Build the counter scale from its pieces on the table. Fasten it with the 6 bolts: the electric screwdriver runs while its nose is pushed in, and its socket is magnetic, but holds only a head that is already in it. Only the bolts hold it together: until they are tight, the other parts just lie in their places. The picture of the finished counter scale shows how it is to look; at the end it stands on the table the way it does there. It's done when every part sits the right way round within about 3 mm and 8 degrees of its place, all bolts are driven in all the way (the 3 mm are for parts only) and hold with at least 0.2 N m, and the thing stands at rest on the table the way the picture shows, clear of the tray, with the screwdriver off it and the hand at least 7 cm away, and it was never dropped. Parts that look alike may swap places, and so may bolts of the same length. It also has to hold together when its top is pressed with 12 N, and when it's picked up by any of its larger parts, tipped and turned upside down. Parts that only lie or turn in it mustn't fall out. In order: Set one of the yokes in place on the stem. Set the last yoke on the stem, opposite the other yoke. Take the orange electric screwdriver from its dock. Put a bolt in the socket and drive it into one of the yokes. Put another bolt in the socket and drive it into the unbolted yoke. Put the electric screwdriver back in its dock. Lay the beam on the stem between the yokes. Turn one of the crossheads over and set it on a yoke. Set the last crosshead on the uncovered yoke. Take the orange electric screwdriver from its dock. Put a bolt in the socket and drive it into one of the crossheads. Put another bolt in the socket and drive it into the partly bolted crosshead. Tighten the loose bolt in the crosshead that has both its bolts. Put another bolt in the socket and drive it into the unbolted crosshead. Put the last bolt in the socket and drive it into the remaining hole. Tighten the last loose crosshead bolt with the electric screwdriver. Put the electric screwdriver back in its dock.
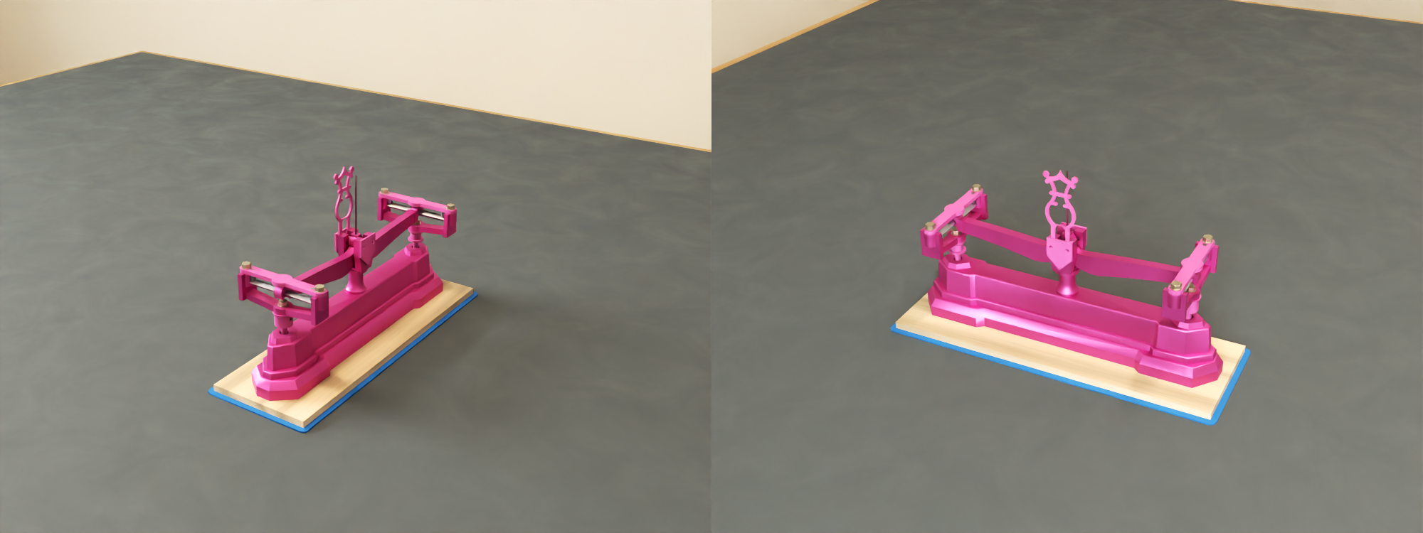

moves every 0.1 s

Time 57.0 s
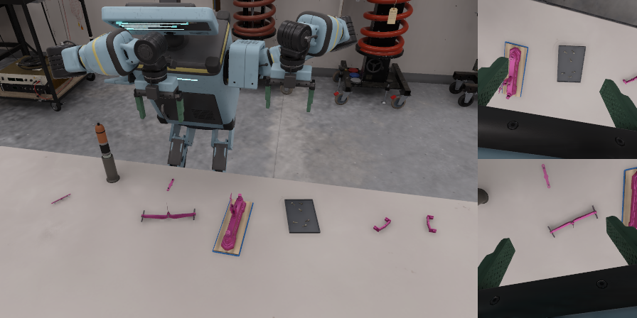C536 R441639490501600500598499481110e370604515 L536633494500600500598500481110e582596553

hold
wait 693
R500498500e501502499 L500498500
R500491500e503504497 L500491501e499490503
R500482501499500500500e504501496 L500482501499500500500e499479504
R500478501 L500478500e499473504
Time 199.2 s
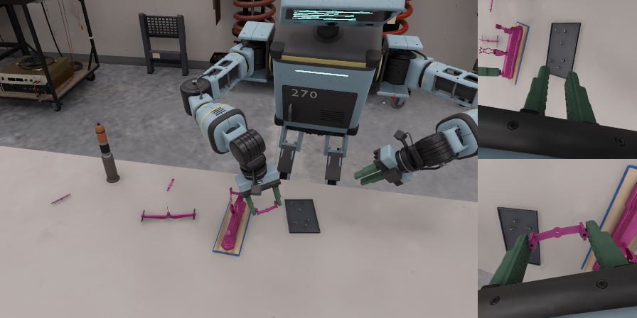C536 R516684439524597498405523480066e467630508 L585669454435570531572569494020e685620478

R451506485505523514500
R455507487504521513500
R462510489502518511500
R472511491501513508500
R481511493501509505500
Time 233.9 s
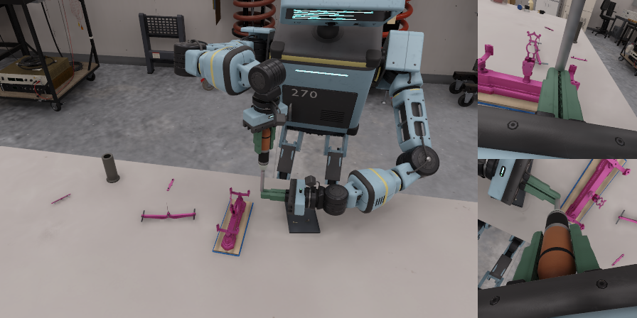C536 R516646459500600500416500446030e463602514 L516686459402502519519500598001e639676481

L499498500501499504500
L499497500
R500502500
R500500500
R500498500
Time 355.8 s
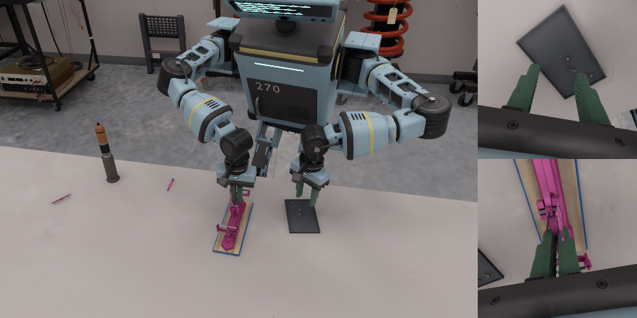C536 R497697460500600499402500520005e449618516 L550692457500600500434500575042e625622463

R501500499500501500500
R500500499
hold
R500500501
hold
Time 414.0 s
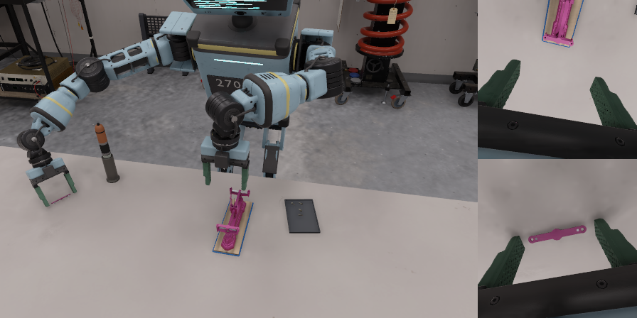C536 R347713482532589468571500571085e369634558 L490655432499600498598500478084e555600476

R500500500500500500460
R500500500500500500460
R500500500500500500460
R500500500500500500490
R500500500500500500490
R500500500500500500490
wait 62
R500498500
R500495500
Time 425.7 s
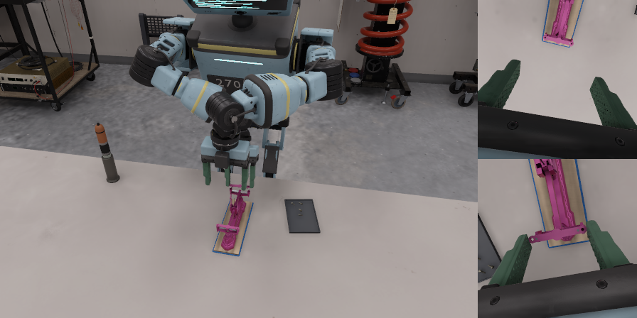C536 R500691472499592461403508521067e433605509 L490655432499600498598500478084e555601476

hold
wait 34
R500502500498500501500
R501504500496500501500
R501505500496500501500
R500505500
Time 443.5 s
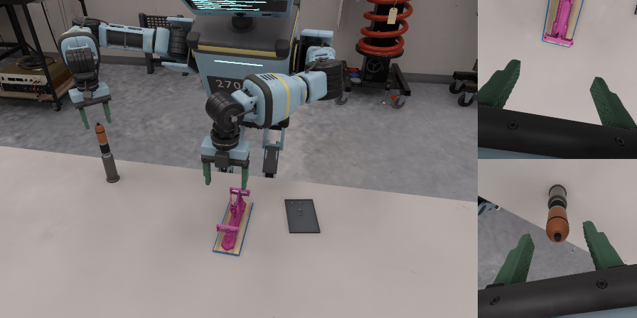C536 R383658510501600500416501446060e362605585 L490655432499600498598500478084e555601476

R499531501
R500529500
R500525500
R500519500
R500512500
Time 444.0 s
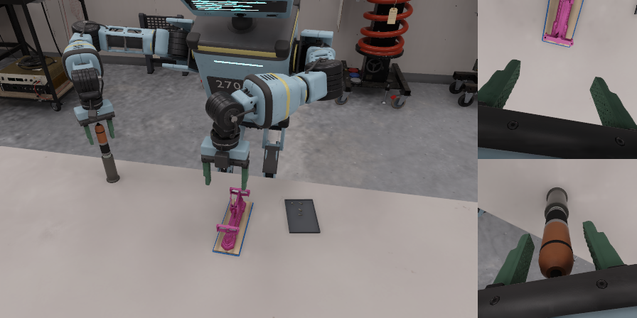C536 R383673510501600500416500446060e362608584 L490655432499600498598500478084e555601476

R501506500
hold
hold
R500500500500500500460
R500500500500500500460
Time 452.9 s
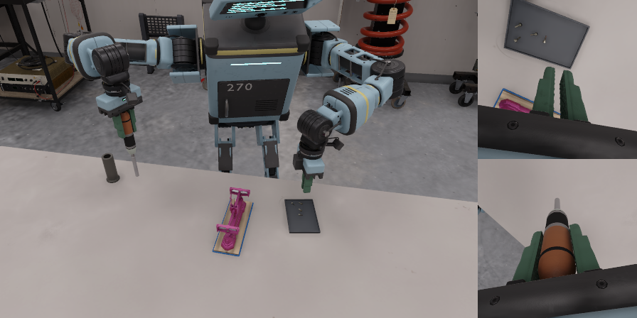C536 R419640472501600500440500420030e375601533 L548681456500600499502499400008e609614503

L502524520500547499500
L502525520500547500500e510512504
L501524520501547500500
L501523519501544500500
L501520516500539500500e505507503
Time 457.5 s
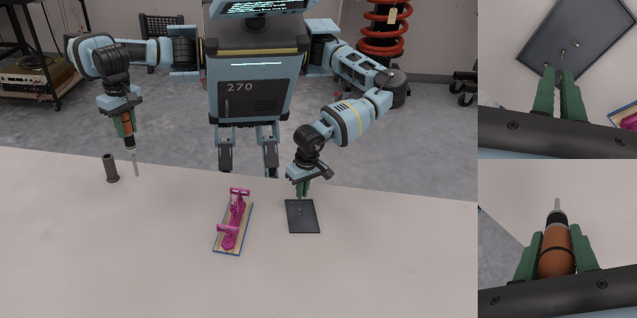C536 R419640472501600500440500420030e375601533 L549701470500600500411500454008e614623506

L498521498500493500500
L498523498500494500500
L498520498500495500500
L498516499e495506498
L499511500500498500500
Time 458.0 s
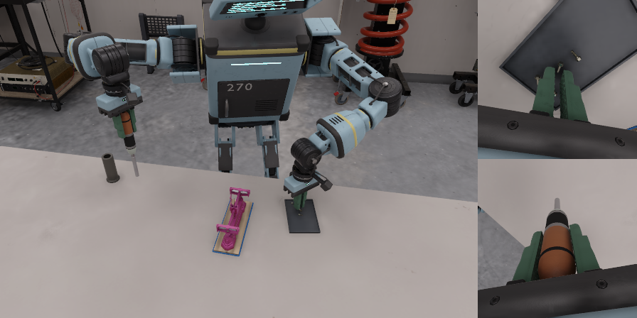C536 R419641472501600500440500420030e375601533 L548712469500600500416500445008e611629505

L500506500
L500503500
L500501500
hold
L500501500500500500492
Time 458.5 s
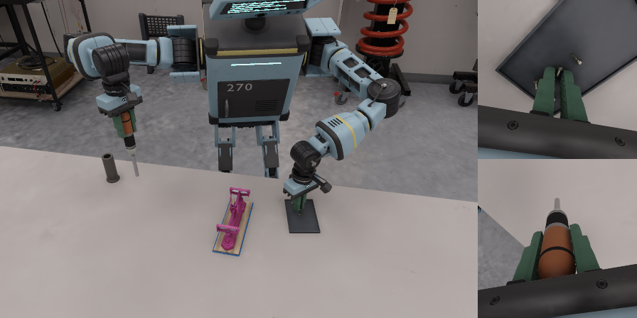C536 R419640472501600500440500420030e375601533 L548713469500600500417500444008e610630505

hold
hold
hold
hold
hold
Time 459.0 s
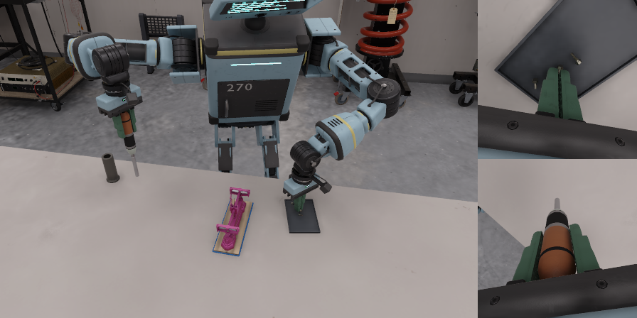C536 R419641472501600500440500420030e375601533 L548713469500600500417500444001e610630505

hold
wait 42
R501499500
R505498498 L500498500
R511496496500501500500 L500494500
R521494494500503500500 L499489499500498501500
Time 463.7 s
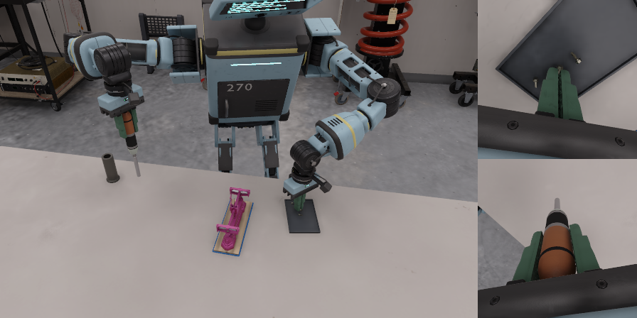C536 R422640471501600500439500420030e376600532 L548712469500600500417500444002e610630505

R530492491500503500500 L498485499500493502500
R538490488500504500500 L496485497500485505500
R544488487500505500500e526479473 L494486494500476508500
R547489486500505500500 L491490493501467511500e509501505
R547489486499505500500 L488492492502461513500
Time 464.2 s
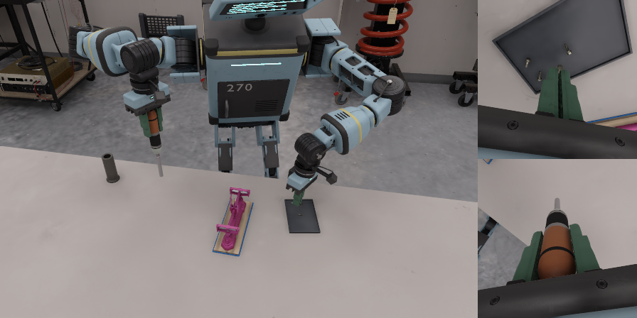C536 R442635464501600500433501426030e388591518 L545705467489599499442492419002e614628506

R548491485499505499500 L486493490505458514500
R547494486500505500500 L487495490507457515500
R547496485500505500500 L487494489509457516500e508508506
R549497485500505500500e540489477 L487494490511457517500
R549498485500505500500 L487493490514458517500
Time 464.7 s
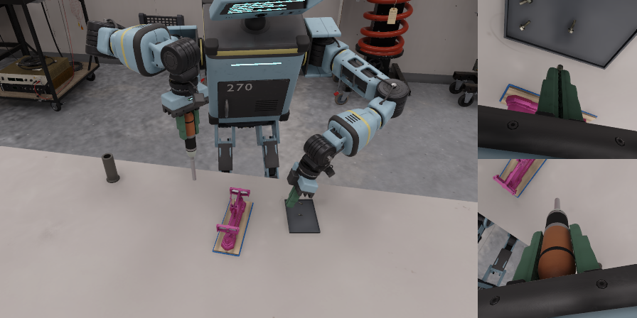C536 R468632456501600500426501432030e408584504 L538702461464593494520501402002e618633510

R548499485499505500500 L487493490516460517500
R547502485499505499500 L487494490518461517500
R547502485500505499500e545498485 L487493490520462517500
R548504486500505500500 L488493491522463518500
R547504485499505500500 L488493491523464519500e502509504
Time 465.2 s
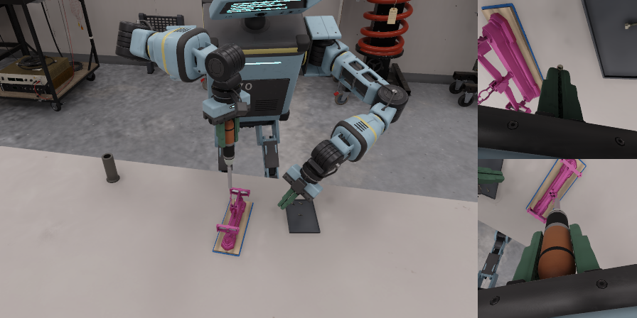C536 R494633448501600500420501440030e433583494 L531698456442581490572545447002e619640512

R544506487499504500500 L487492491525466519500
R538507489500504500500 L487492491527468519500
R528509492500503500500 L487492491529469519500
R519509495 L488493490531470520500
R509508497499501500500 L488492490532473520500e496512501
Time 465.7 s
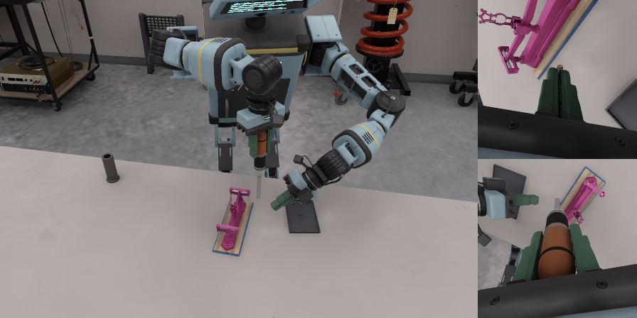C536 R513638442501600500417501445030e452587491 L524694451423562487558577525002e618646514

R503506499 L488492491533475520500
L488492491534476520500
L489491491535478521500
L489492491537481521500e490513501
L490492490537483521500
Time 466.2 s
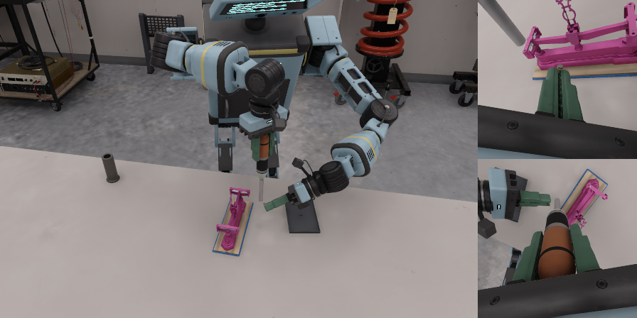C536 R514640442501600500416501445030e453588490 L518690446410540485507550586002e614653514

L490492491534486519500
L492494494529489516500
L494495495521493512500e490513503
L496497497514496508500
L497499499507498504500
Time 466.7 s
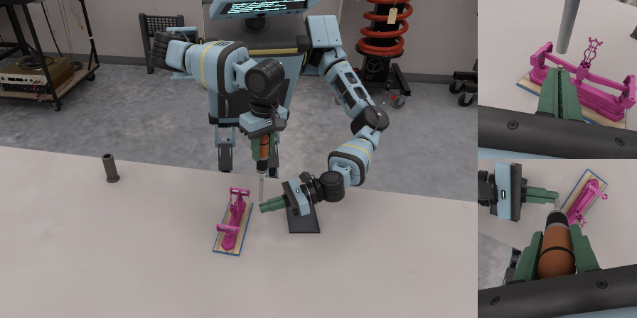C536 R514640442501600500416500445030e453588490 L514686442404523483483502599002e608659515

hold
L500500500
L501500500500500500500
hold
L500500500
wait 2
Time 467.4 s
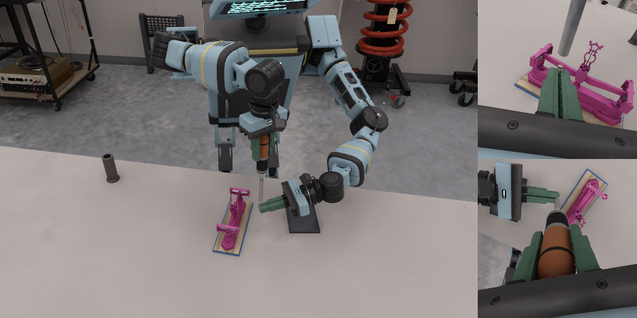C536 R514640442501600500416500445030e453588490 L513686442404522483482500598002e608659515

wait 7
R500500500
R499503500
R498506501
R498508501
R499509501
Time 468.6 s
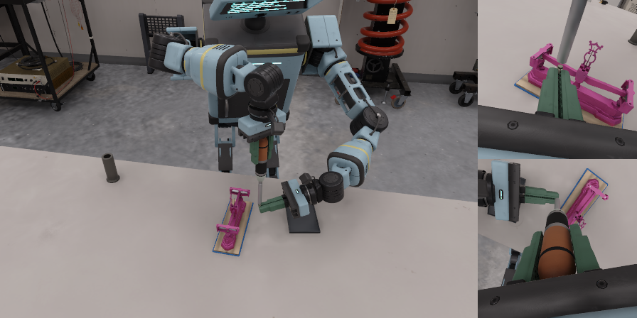C536 R513643442501600500416500445030e452589490 L513686442404522483482500598002e608659515

R500508500
R500506500
R500506500
R500507500 L499497500499500503500e496508503
R500506500 L498496500498501508500
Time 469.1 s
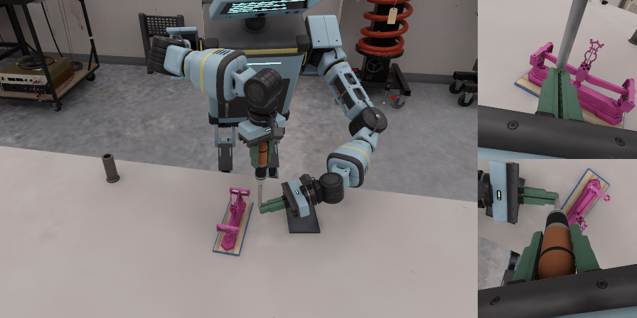C536 R513645442501600500416501445030e451590489 L513687442404520483482500598001e608661515

R500505500 L498496500497501514500e483528512
R500505500 L498496500497500516500e479532514
R500504500 L499497500498499514500
hold
L499497500499500503500
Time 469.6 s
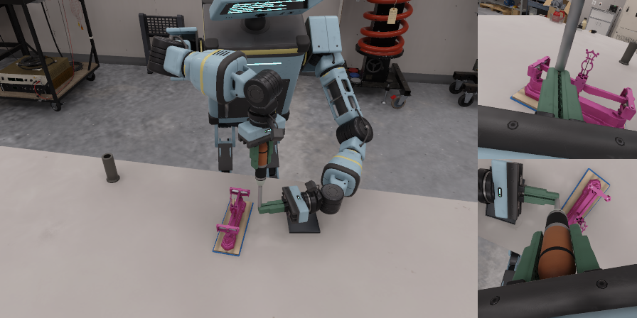C536 R513646442501600500416501445030e451591489 L513686442402501482482500598002e600672520

hold
R500502500
R500499500
R500498500
hold
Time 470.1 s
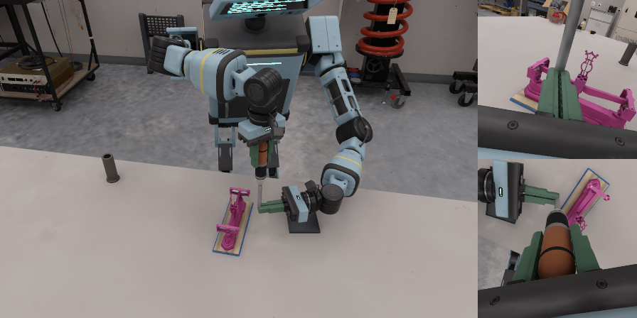C536 R513645442501600500416501445030e451590490 L513686442402500483483500598002e600672520

R500501500
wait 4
L500500500500500500514
L500500500500500500512
hold
hold
hold
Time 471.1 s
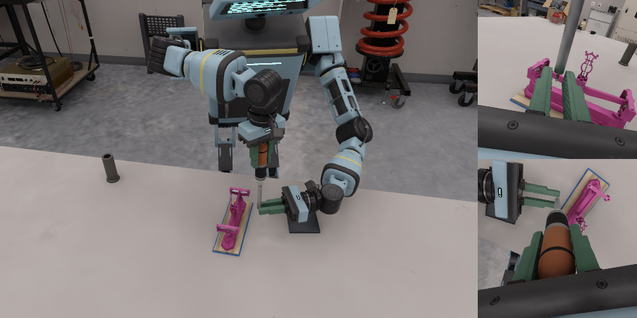C536 R513646442501600500416500445030e451590489 L513686442402500483483500598014e600672520

hold
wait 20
R500498500 L501500500
R500497500 L503500501
R499495500 L507500502
R496494499 L511501503500500499500
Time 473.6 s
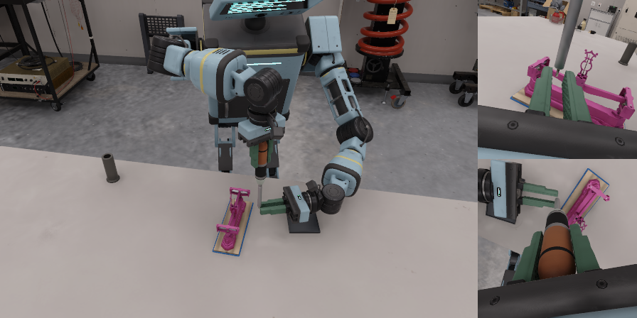C536 R513645442501600500416501445030e451590490 L514686443402500483483500598014e601672521

R490493497 L514502503500500496500
R481495494e487495502 L517504504501500491500
R473498491 L517507505502500485500
R463501488 L516510507503501477500
R458504486 L515512507504501472500
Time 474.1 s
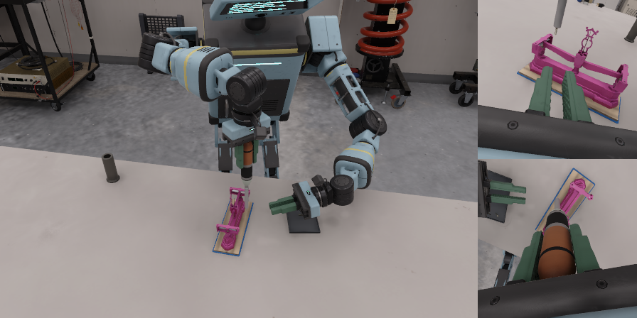C536 R501643438501600499416500445030e443589490 L522689445404523483483502599014e612665521

R460507486 L516513507504501470500
R467509489 L517514508504501469495
R477510492 L518513507504501468500
R486509495 L518513508505501467500
R494506497 L519512508505502467500
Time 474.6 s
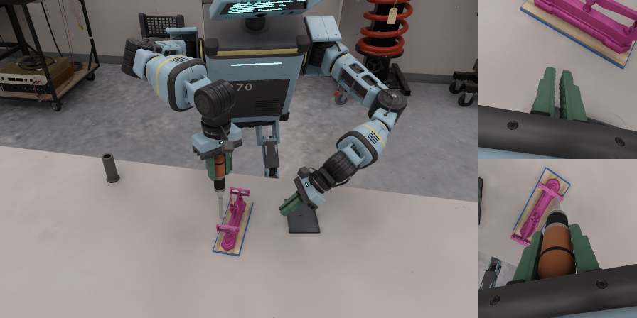C536 R485648433501600500416501445030e433592490 L532697449433573488486504599007e619641512

R498504499 L519511508505502467500
L520510507505502468500e477468481
L519510507505502469500
L518510506505501473500
L514512506504501478500
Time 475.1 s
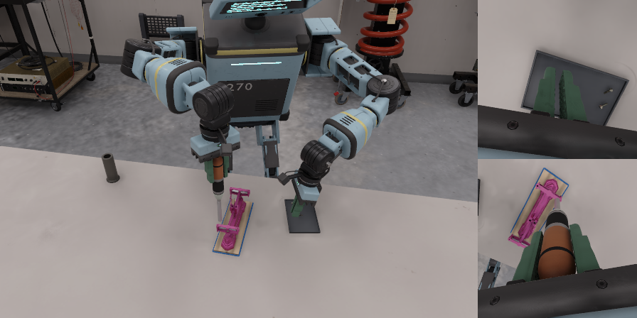C536 R485650433501600500416500445030e433593490 L542703453483599497491502600007e607626503

L510512504503501484500
L506511503502501490500
L503509502501500495500
L500506501
hold
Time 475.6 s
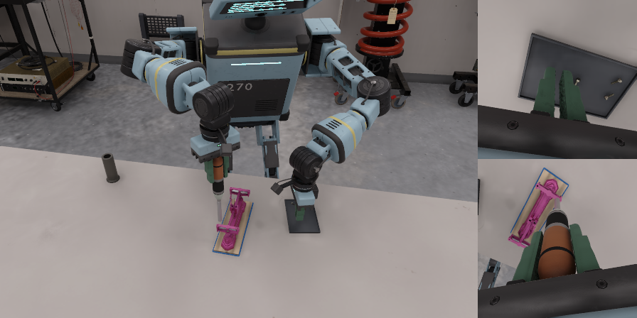C536 R485650433501600500416500445030e433593490 L546708454501600500492500600007e601627501

hold
hold
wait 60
R499499500
R497501501
R494504503
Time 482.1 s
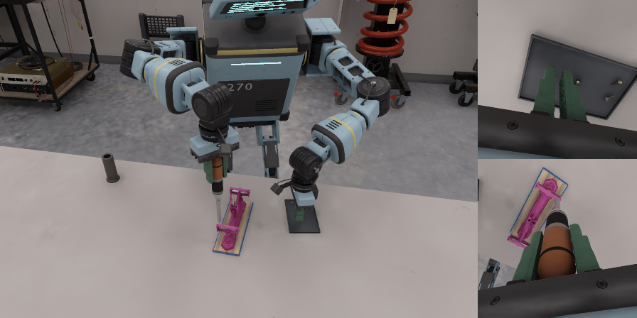C536 R484650433501600499416500445030e432593490 L545708454500600500492500600007e601627501

R494505503
R497503501
R500502499
hold
R500500500
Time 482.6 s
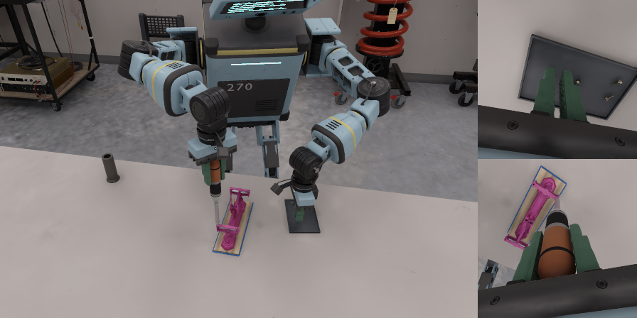C536 R483652433501600500416500445030e430594490 L545708454500600500492500600007e601627501

R500499502
hold
R501499500
R500500499
R499500500
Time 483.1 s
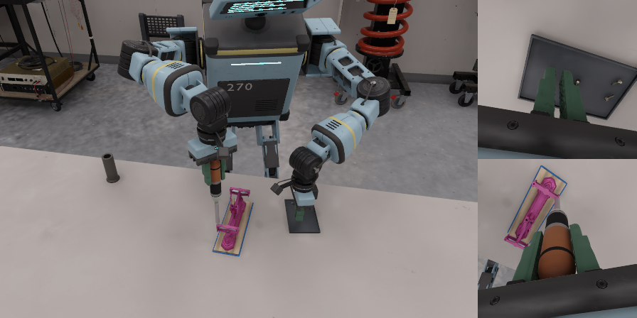C536 R483652434501600500416500445030e430594490 L545708454500600500492500600007e601627501

hold
R500499499
R501499500
R500500502
hold
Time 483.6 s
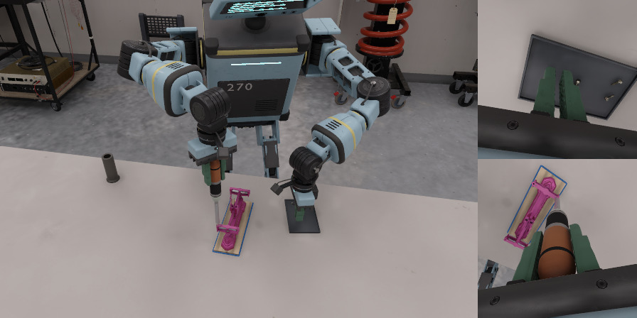C536 R483653434501600499416500445030e430594490 L545708454500600500492500600007e601627501

R500499500
R500499499
R499500499
hold
R500499500
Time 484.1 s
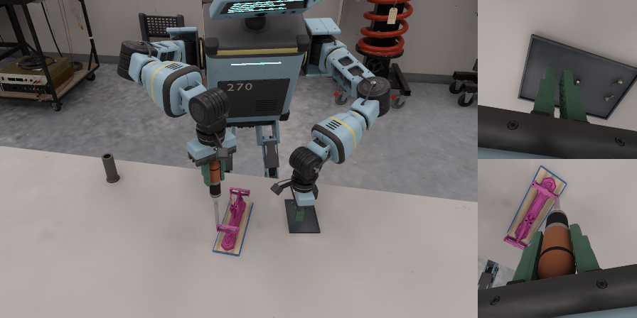C536 R483653433501600500416501445030e430594490 L545708454500600500492500600007e601627501

R501500500
R501501500
hold
hold
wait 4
R499500500
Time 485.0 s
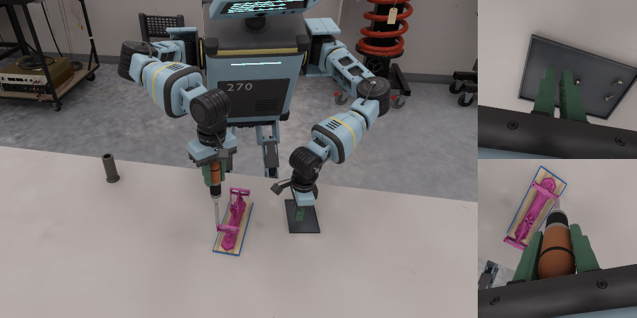C536 R483653433501600500416500445030e430594490 L545708454500600500492500600007e601627501

R500500499
R501500500
hold
R500499502
R499499502
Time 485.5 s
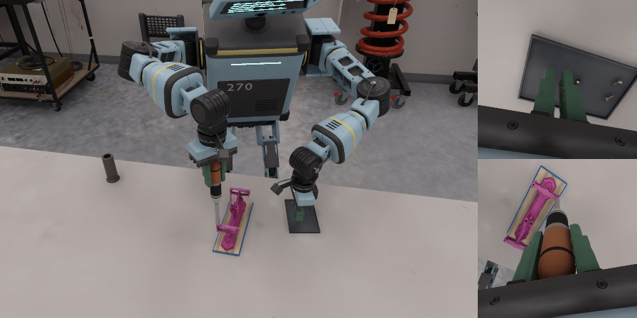C536 R483654434501600499416500445030e430594490 L545708454500600500492500600007e601627501

hold
R499500500
R499500499
R500500498
R501499499
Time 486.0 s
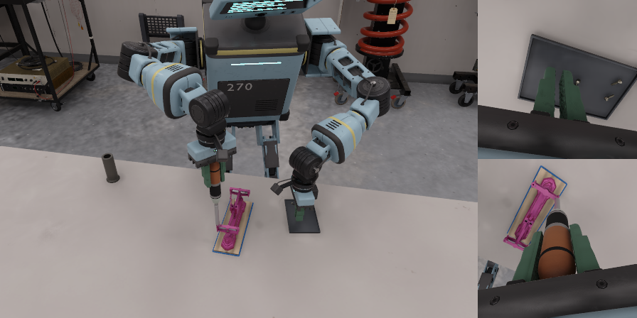C536 R483654433501600500416501445030e430595490 L545708454500600500492500600007e601627501

R501500501
hold
R499500502
R499500501
R499500500
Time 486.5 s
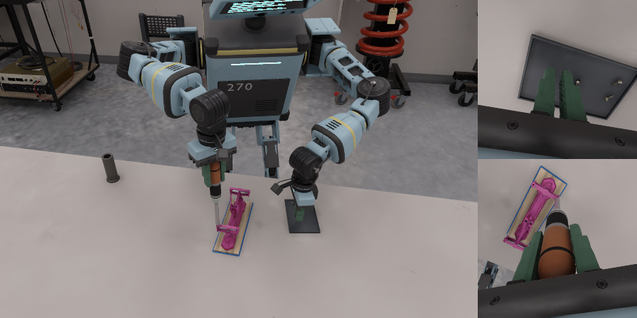C536 R483654434501600499416501445030e429595490 L545708454500600500492500600007e601627501

hold
R500501500
R500502500
R500503500
R500505500 L500501500
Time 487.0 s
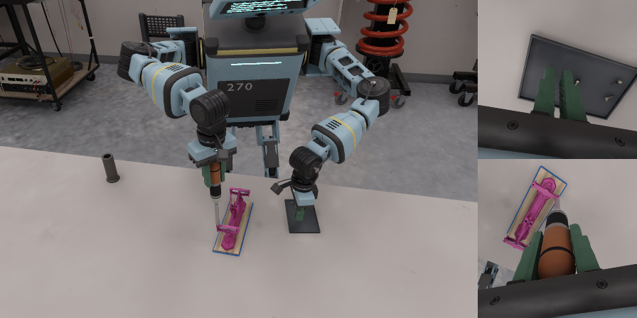C536 R483654434501600499416500445030e430595490 L545708454500600500492500600007e601627501

R500506500
hold
R499505500
hold
hold
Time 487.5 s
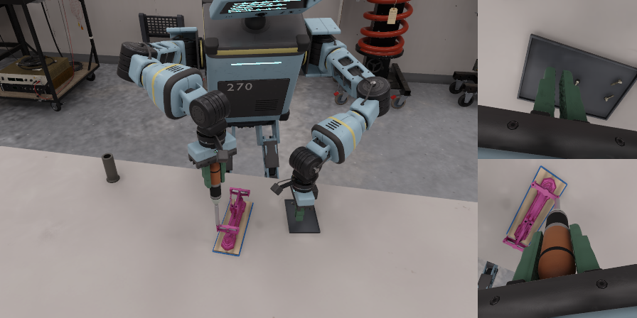C536 R483655434501600499416501445030e430595490 L545708454500600500492500600007e601627501

hold
hold
R500504500
hold
hold
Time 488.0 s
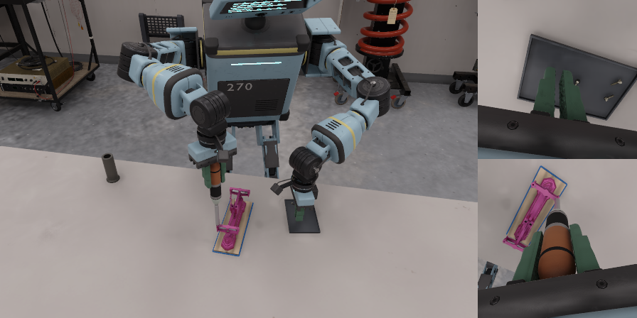C536 R483655434501600499416500445030e430595490 L545708454500600500492500600007e601627501

hold
hold
hold
hold
hold
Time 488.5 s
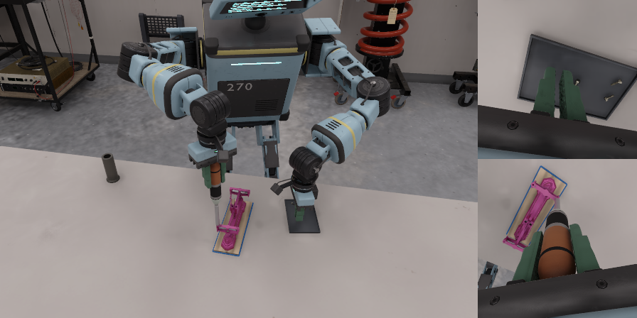C536 R483655434501600499416500445030e430595490 L545708454500600500492500600007e601627501

hold
hold
hold
hold
hold
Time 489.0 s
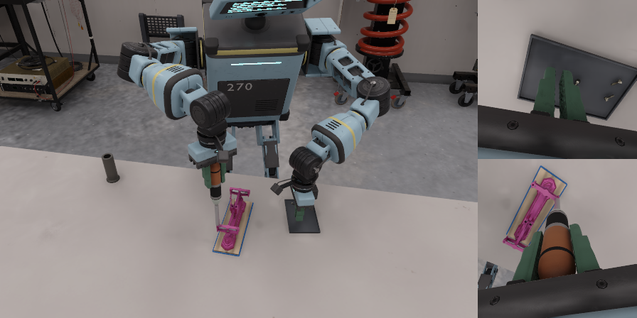C536 R483655434501600499416500445030e430595490 L545708454500600500492500600007e601627501

hold
hold
L500500500
hold
hold
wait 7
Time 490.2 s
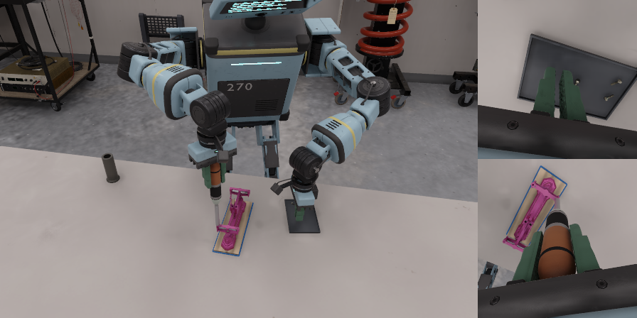C536 R483655434501600499416500445030e430595490 L545708454500600500492500600007e601627501

hold
hold
hold
hold
hold
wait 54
